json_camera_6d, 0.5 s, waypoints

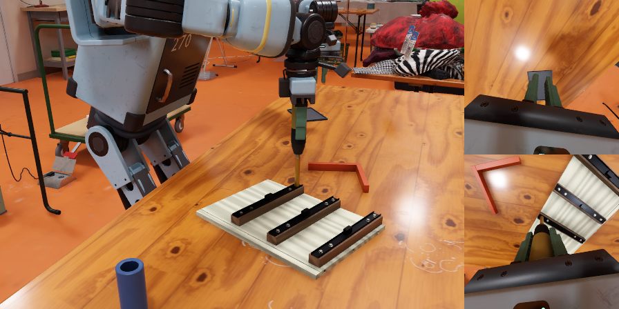R 145 -51 966, 3 93 36, -4 36 -93, 32. L 282 -244 1455, 2 93 37, -100 -1 6, 14. Base. Camera 471, -2 -93 -37
{"right": {"position": [0.145, -0.051, 0.966], "rotation": [0.999, -0.013, -0.046, -0.038, 0.364, -0.930], "gripper": 0.032}, "left": {"position": [0.282, -0.244, 1.455], "rotation": [-0.056, 0.365, -0.929, -0.998, -0.005, 0.058], "gripper": 0.014}, "base": [0.000, 0.000, 0.000]}

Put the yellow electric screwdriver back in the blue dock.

{"right": {"position": [0.144, -0.041, 0.969], "rotation": [0.999, -0.014, -0.048, -0.039, 0.368, -0.929], "gripper": 0.000}, "left": {"position": [0.283, -0.244, 1.454], "rotation": [-0.058, 0.365, -0.929, -0.998, -0.007, 0.060], "gripper": 0.014}, "base": [0.000, 0.000, 0.000]}
